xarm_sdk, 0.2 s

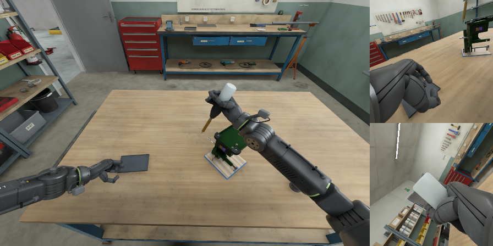R 548 -84 403, 12 93 35, 99 -14 3, 0, tips 15 43 99, 18 45 105, 4 34 100, -10 40 102, -24 56 92. L 405 254 130, 2 -53 -85, -92 32 -22, 6, tips 15 -26 91, 15 -52 91, 6 -36 62, -9 -33 55, -18 -33 50. Base. Camera 136 1 671, 72 0 -69, 0 -100 0
right.set_servo_cartesian([548.1, -83.7, 402.7, 4.6, -69.4, -102.2])
right.set_gripper_position(0)
right.move_thumb(14.9, 42.7, 98.6)
right.move_index(17.9, 45.2, 104.7)
right.move_middle(4.0, 34.5, 100.0)
right.move_ring(-10.3, 39.6, 102.5)
right.move_little(-24.0, 56.3, 92.0)
left.set_servo_cartesian([405.3, 254.0, 129.5, -165.6, -29.1, -116.1])
left.set_gripper_position(60)
left.move_thumb(14.7, -26.0, 90.6)
left.move_index(14.8, -52.3, 91.3)
left.move_middle(5.5, -36.1, 62.4)
left.move_ring(-8.7, -33.5, 55.4)
left.move_little(-18.3, -33.2, 49.6)
base.move(0.0, 0.0, 0.0)

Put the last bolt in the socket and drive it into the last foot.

right.set_servo_cartesian([587.0, -134.8, 409.0, 8.1, -78.0, -111.0])
right.move_thumb(23.8, 68.7, 79.6)
right.move_index(15.4, 16.3, 86.4)
right.move_middle(4.1, 34.3, 99.0)
right.move_ring(-10.2, 37.9, 101.5)
right.move_little(-24.2, 55.9, 91.9)
left.set_servo_cartesian([403.7, 269.7, 141.4, -160.8, -18.7, -122.1])
left.move_thumb(14.8, -26.0, 90.6)
left.move_index(14.7, -53.0, 91.2)
left.move_middle(5.5, -36.2, 62.1)
left.move_ring(-8.8, -33.4, 55.0)
left.move_little(-17.9, -33.1, 48.9)
